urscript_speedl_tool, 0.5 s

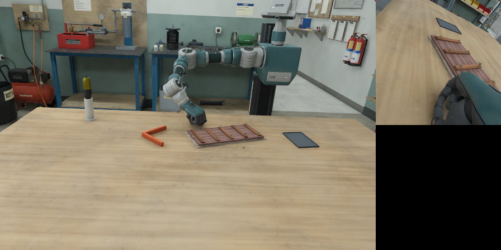R 69 531 1267, 12 99 11, 91 -6 -42, 0, tips 17 40 106, 19 53 108, 7 43 71, -10 41 63, -22 40 57. Base. Camera 527, 2 38 92, 100 -4 0

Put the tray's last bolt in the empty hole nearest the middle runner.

speedl(in_tool([0.000, 0.000, 0.000, 0.00, 0.00, 0.00]), a=5)
rq_move(255)
set_thumb([0.000, -0.004, 0.000])
set_index([-0.002, 0.007, 0.000])
set_middle([0.000, 0.000, 0.000])
set_ring([0.000, 0.000, 0.004])
set_little([-0.002, 0.001, 0.004])
set_base([0.000, 0.000, 0.000])
